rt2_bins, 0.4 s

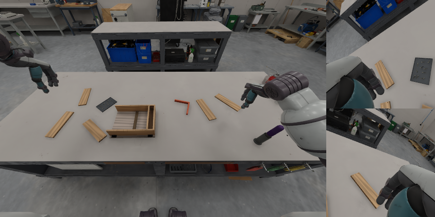R 616 -478 239, 5 -2 -100, 88 -47 5, 43, tips 21 27 153, 30 89 155, 5 90 154. L 632 592 345, -21 9 -97, -96 -21 19, 49, tips 21 -24 153, 30 -93 155, 6 -93 155. Base. Head 0 50. Camera 178 0 705, 64 0 -77, 0 -100 0

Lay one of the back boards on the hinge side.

0 128 128 128 128 128 128 164 128 128 128 128 128 128 128 128 128 111 105 116 119 115 74 105 128 138 128 129 118 128 127 117 128 128 128 128 128 128
